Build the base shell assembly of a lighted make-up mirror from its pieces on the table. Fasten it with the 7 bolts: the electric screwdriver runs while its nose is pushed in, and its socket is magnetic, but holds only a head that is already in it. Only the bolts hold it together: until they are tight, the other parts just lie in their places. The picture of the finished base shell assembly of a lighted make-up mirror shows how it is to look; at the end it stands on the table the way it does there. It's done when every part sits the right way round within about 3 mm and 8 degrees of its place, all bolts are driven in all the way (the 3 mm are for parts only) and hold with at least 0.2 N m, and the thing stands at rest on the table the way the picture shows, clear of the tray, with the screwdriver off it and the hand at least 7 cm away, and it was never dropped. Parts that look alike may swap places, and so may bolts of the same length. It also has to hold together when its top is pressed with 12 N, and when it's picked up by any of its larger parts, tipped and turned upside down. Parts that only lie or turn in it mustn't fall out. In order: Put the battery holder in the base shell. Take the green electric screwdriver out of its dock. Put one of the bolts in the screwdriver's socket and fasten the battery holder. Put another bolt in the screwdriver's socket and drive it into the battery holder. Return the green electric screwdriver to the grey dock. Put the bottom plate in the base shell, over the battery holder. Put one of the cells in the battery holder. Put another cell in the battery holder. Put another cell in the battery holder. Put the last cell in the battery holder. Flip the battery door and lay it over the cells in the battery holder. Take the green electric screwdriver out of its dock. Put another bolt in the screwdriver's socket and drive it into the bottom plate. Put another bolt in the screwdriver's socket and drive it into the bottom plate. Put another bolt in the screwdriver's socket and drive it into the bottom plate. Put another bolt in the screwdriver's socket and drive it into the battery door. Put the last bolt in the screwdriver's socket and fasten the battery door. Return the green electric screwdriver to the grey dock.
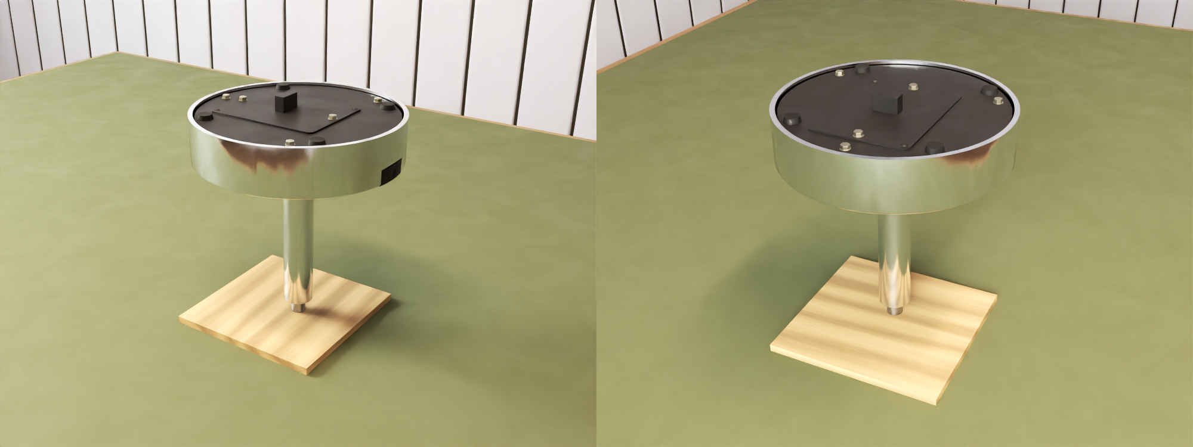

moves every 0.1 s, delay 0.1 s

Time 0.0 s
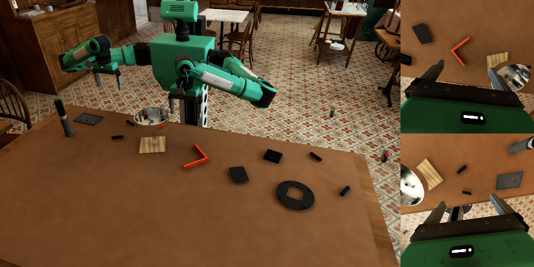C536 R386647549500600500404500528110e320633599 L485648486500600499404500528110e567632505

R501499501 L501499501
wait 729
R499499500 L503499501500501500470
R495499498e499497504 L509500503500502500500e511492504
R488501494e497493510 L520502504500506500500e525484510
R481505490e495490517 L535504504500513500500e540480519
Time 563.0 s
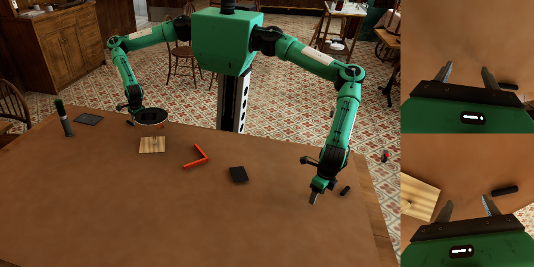C536 R414709552500600501430499572072e379622632 L619710428500600500575500566072e655613504

R498500503
hold
hold
hold
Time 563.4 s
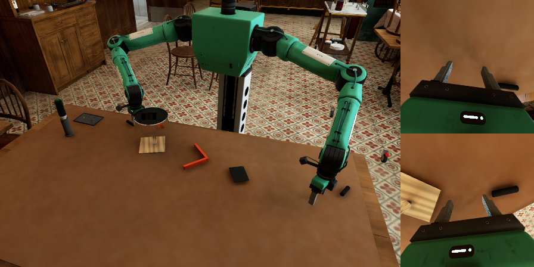C536 R414709552500600501430499572072e380622632 L618709428500600500575500566072e655613503

hold
hold
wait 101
L504498503501500501500
L510498505503500503500
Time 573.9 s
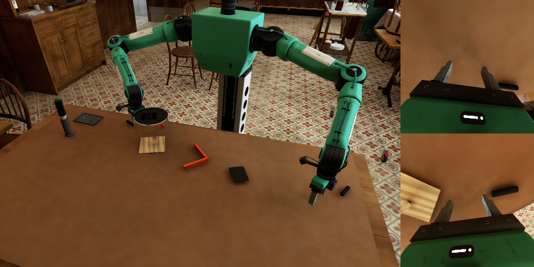C536 R414709552500600501430499572072e380622632 L618709428500600500575500566072e655613504

L521498508506500506500
L531498511509500508500
L537498513511500509500
L538497514512500510500
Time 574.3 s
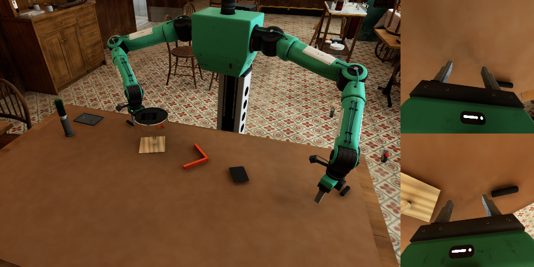C536 R414709552500600501430499572072e380622632 L631709432489599513575500566072e658613506

L539497515512499511500
L539497515512499511500
L538497515512500510500
L534497514511500509500
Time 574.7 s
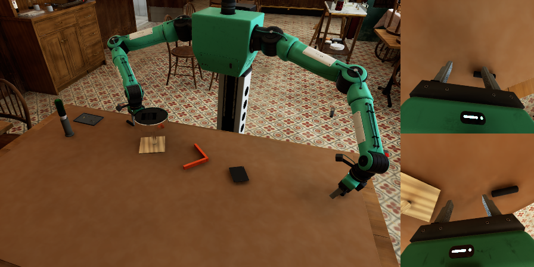C536 R414709552500600501430499572072e380622632 L646708437475593528574500567072e656617505

L525502510508500507500
L514509506504500504500
L506511504502500501500
L502508503
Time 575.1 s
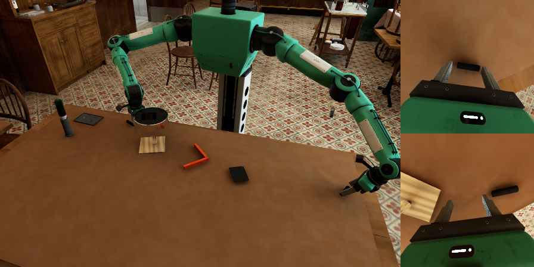C536 R414709552500600501430499572072e380622632 L655711440466587537574500567072e649624501

L500503502
hold
hold
L499499501500500500460
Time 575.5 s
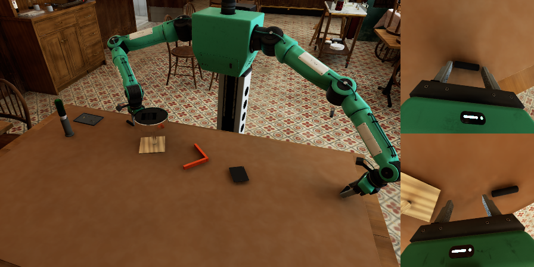C536 R414709552500600501430499572072e380622632 L656713441467587537574500567072e648625501

L499499501500500500460
L499499501500500500460
hold
hold
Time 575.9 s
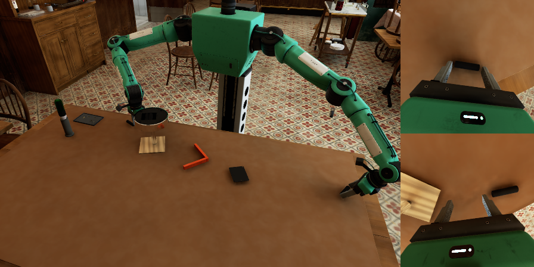C536 R414709552500600501430499572072e380622632 L655713441467587537574500567066e647626501

L499498502499500500460
L499498502500500500490
L500498502500500500490
L500498501500500500490
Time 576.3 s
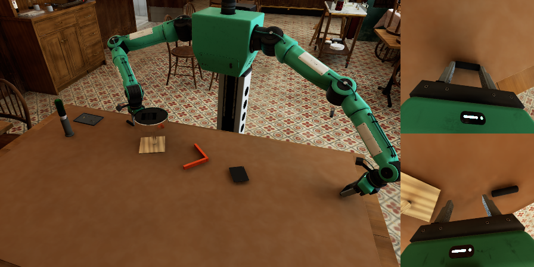C536 R414709552500600501430499572072e380622632 L655713441467587537574500567059e648625501

hold
hold
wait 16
L499499501499500499500
L500498501494500495500
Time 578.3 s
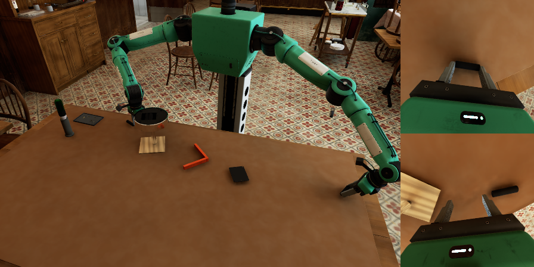C536 R414709552500600501430499572072e380622632 L655713441467587537574500567059e648625501

L501496501489500490500
L502496502484500485500
L500496502480500482500
L499496502477500480500
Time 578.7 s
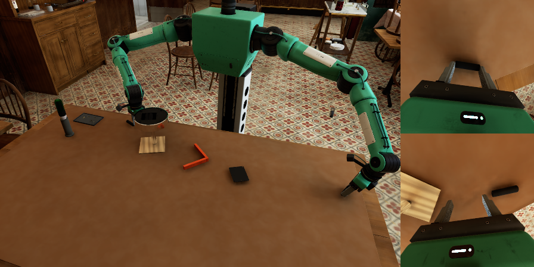C536 R414709552500600501430499572072e380622632 L656712441487598517574499567059e664612512

L498497502475500478500
L498498502475500478500
L497498503476500479500
L498499502477500479500
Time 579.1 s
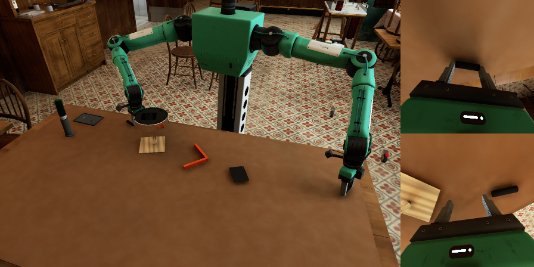C536 R414709552500600501430499572072e380622632 L655711441522595477574499567059e671602521

L499499502477500479500
L499499501478501480500
L499498500480501483500
L500497500485500487500
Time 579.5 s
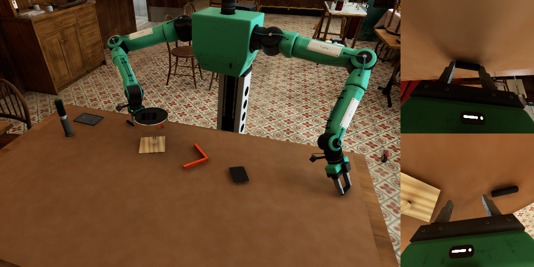C536 R414709552500600501430499572072e380622632 L654712442544575451575500567059e671604521

L500497500492500493500
hold
hold
hold
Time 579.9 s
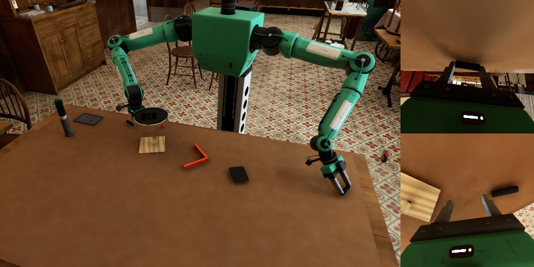C536 R414709552500600501430499572072e380622632 L654711441547571448575499567059e670605520

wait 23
L500499501
L500501501
L500502501
hold
hold
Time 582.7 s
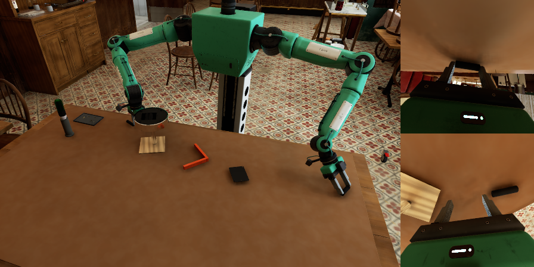C536 R414709552500600501430499572072e380622632 L654712441547571448575499567059e670606520

L500499501
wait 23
L500499501500500500515
L500499501500500500513
hold
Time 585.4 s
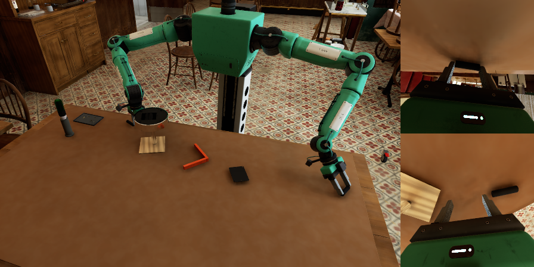C536 R414709552500600501430499572072e380622632 L654712441547572448575499567072e670606520

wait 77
L500498501500500501500
L500498502502500503500
L500498502506500505500
L499498502511500510500
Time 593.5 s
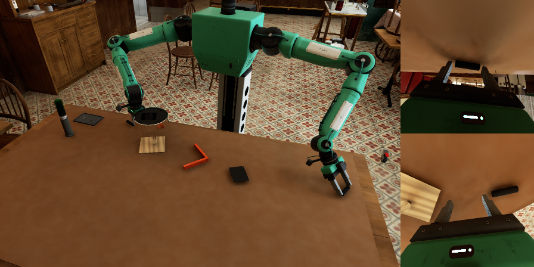C536 R414709552500600501430499572072e380622632 L655712442545574450575500567072e670605521

L498498502516500514500
L500498501519500518500
L501498500521500519500
L501497500519500518500
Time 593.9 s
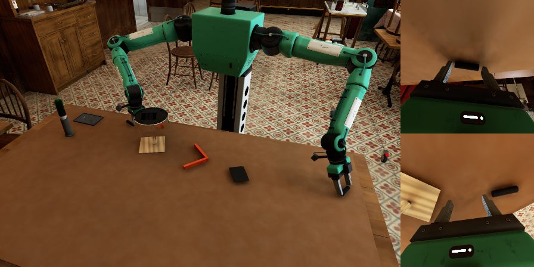C536 R414709552500600501430499572072e380622632 L655712442527592470574499567072e672602522

L499498500517500516500
L500499500515500514500
L500499500513500512500
L500498501507500507500
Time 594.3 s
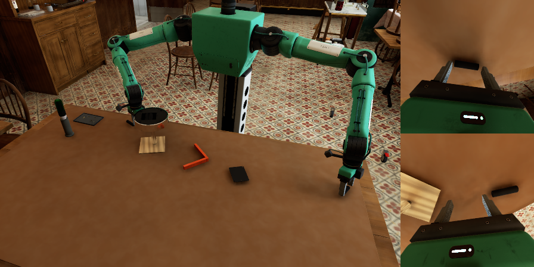C536 R414709552500600501430499572072e380622632 L655712441506600494574500567072e669605519

hold
hold
L500498502500500500500
hold
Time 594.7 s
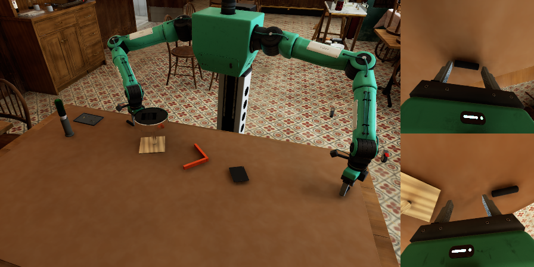C536 R414709552500600501430499572072e380622632 L655712441502600498574500567072e669605519

hold
L499499501
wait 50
L498499501
L498500501
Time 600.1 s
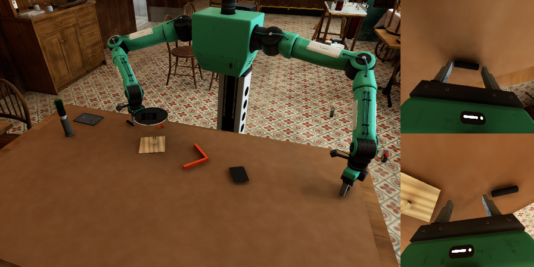C536 R414709552500600501430499572072e380622632 L655712441502600498574500567072e669605519

hold
hold
L499499501
L499499501500500500460
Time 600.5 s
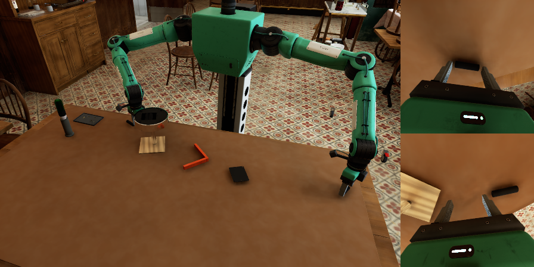C536 R414709552500600501430499572072e380622632 L655712441502600498574500567068e669605518

L499499501500500500460
L500499501500500500460
L500499501500500500490
L500499501500500500490
L500499501500500500490
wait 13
L500498501
L500493501
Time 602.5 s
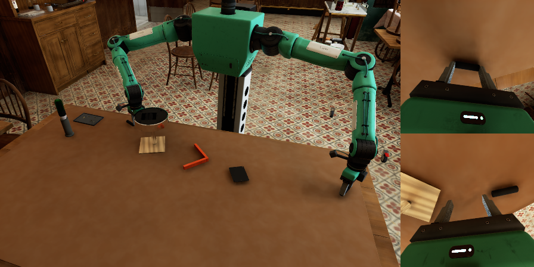C536 R414709552500600501430499572072e380622632 L655712441501600499574500567059e669605518

L499486501
L499482501
L499481502
L499487502
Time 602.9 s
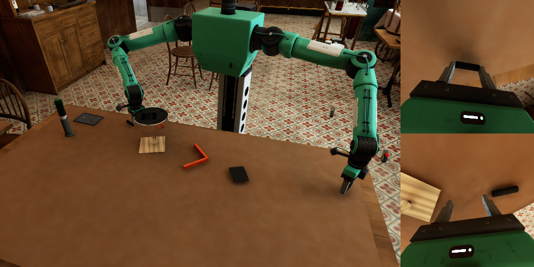C536 R414709552500600501430499572072e380622632 L655707441502600498574500567059e670603520

hold
L500498501
hold
hold
hold
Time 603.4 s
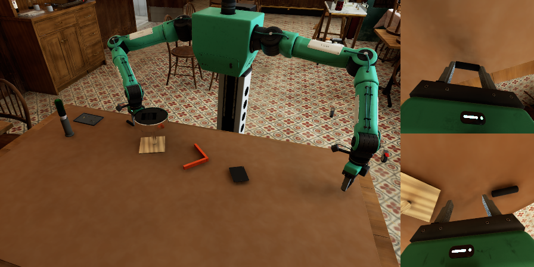C536 R414709552500600501430499572072e380622632 L654705441501600499574500567059e671602521

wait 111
R498496501 L496497502
R497491502 L490495505
R493480503 L478489509500498500500
R488468503 L466484514500496500500
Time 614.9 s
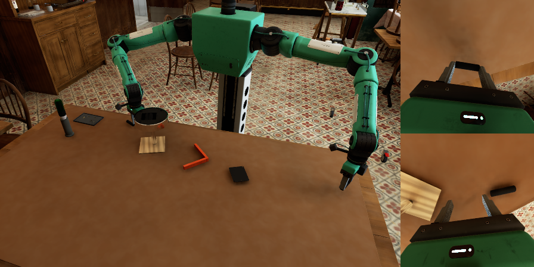C536 R413705552500600501430499572072e379620633 L650703443502600499574500568059e671601521

R481460503 L458480518501494500500
R476458503 L455479519501494501500
R474457503 L455480518501494501500
R474457502 L454481518502494500500
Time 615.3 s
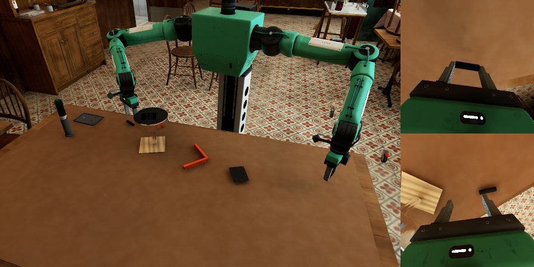C536 R403688553500600500430499571072e378612640 L631695450501600499567500574059e672598523

R472458503 L453482518502494500500
R471459503 L452481517501494501500
R469459503 L452481518501493501500
R467460504 L452481518502493500500
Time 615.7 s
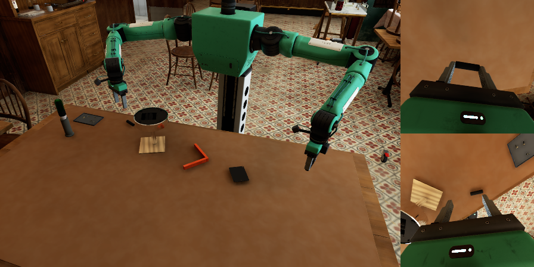C536 R391670554500600500430500571072e378606645 L611687457501600501560499580059e671600521

R467464504 L451482519502494500500
R468469503 L452482519501494500500
R474478503500500500500 L452483520501494500500
R483488502e500494500 L452483520502494501500e482512479
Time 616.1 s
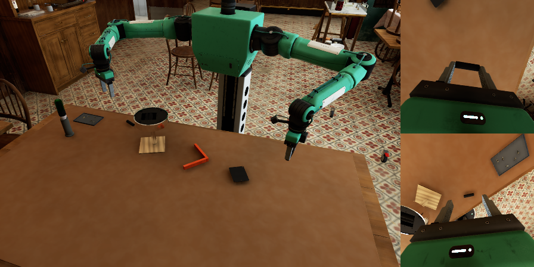C536 R378657555500600500430500571072e378602648 L590680465501600503552497585059e666606514

R491495502 L451483520502494501500
L451483520501493500500
L452484520501493500500
L453484520502494500500
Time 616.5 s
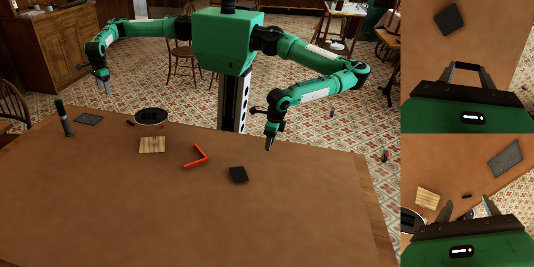C536 R375656555500600501430500571072e378601648 L569673473500600504543496590059e656612504

L452485520502494500500e465514472
L452485520501494500500
L451486520501494500500
L451487520501494500500
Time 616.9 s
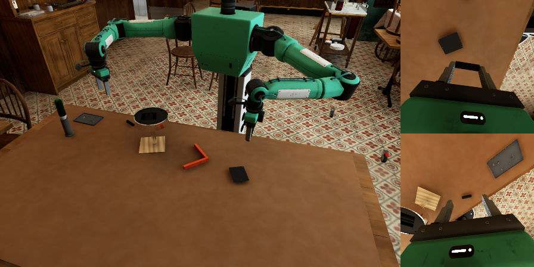C536 R375656555500600501430500571072e378602648 L548667482500600506535494594059e640618493

L452487519501494500500
L453488519502493500500
L453489519502493500500
L452489519501494500500e449504483
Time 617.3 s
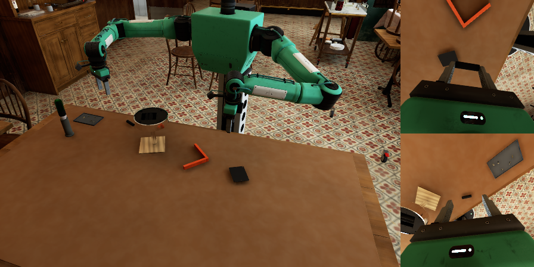C536 R375656555500600501430500571072e378601648 L527662489500600509525492596059e619623484

L452490519501494500500
L452490519501494500500
L451491520501494500500e448493490
L451492520501494500500e448487492
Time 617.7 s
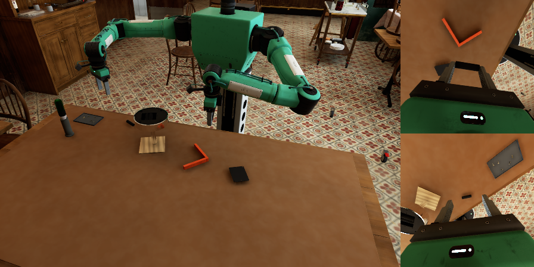C536 R375656555500600501430500571072e378601648 L506658497500599510516490598059e596622478

L451493519501494501500
L451495519502494501500
L451496519501493500500
L451497520501493500500
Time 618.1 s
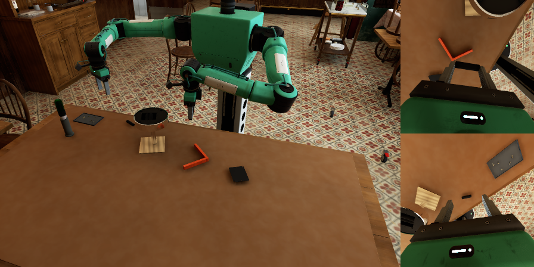C536 R375656555500600501430500571072e378601648 L484656505499599512507488599059e574621478

L450498520501494500500e448497509
L450500519501494500500
L452503518501494500500
L454507518501494500500
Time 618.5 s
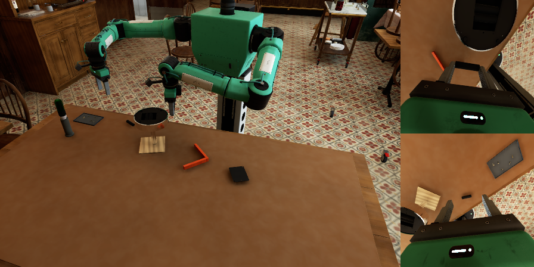C536 R375656555500600500430500571072e378602648 L462656513499599514498486599059e552620483

L457512518501494501500
L460516517501494501500
L470515513501496500500
L481512507500498500500
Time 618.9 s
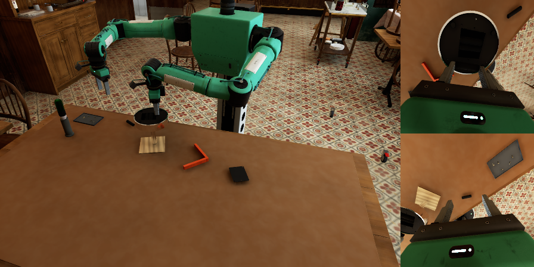C536 R375656555500600500430500571072e378602648 L444663521499599516489484598059e536622492

L492506503
L499502501
hold
hold
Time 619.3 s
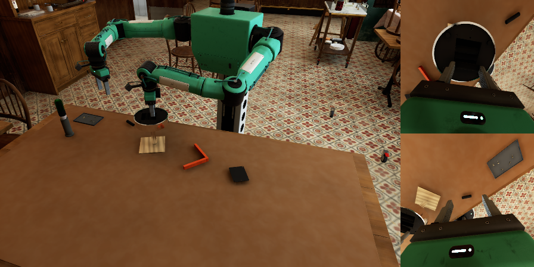C536 R375656555500600500430500571072e378602648 L443664521498599515489484598059e534623493

hold
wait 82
L503502500
L504506500500500501500
L503507500
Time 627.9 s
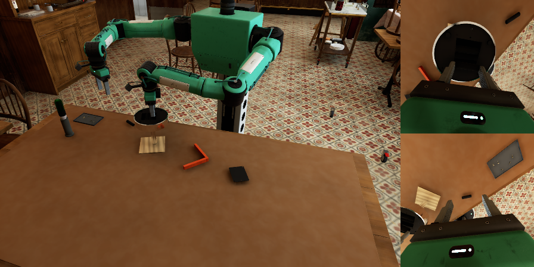C536 R375656555500600500430500571072e378602648 L443665521498599515489484598059e535624493

L503506500
L502504500
L502502499
hold
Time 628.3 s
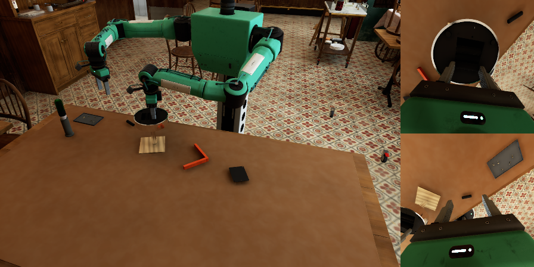C536 R375656555500600500430500571072e378602648 L444668521497599515489484598059e536625493

L502500499
L502501500497500500500
L501502500493500500500e495492501
L501502501491500499500
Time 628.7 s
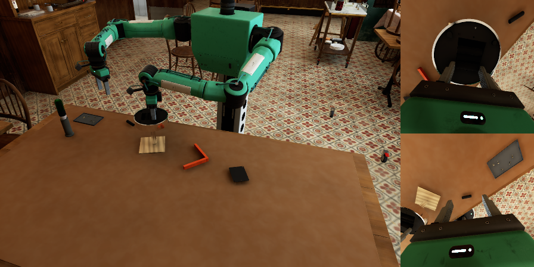C536 R375656555500600500430500571072e378602648 L444669520498599513489487599059e535624493

L501502501492500499500
L501502501494500500500
L501500501495500500500
hold
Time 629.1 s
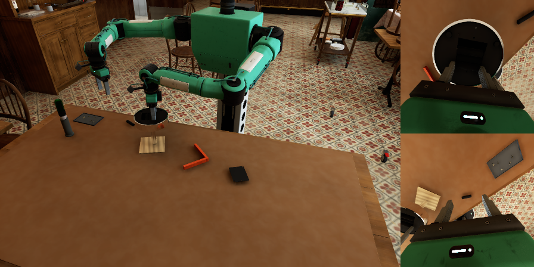C536 R375656555500600501430500571072e378601648 L443670520498600502489498599059e534622493

hold
L502499500
hold
hold
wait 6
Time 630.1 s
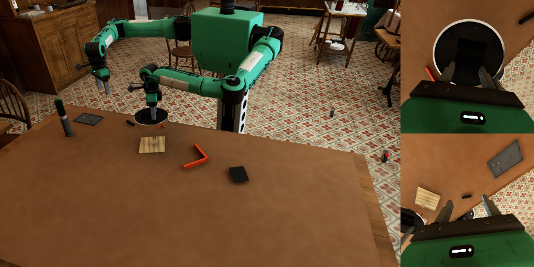C536 R375656555500600500430500571072e378601648 L444670520499600500489500599059e534621493

hold
hold
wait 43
L501500501
L502502501499500499500
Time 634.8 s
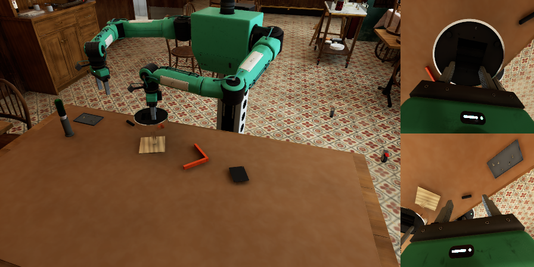C536 R375656555500600500430500571072e378601648 L444670520499600500489500599059e534622493

L502502501
hold
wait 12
L501499501500500500514
L501499501500500500509
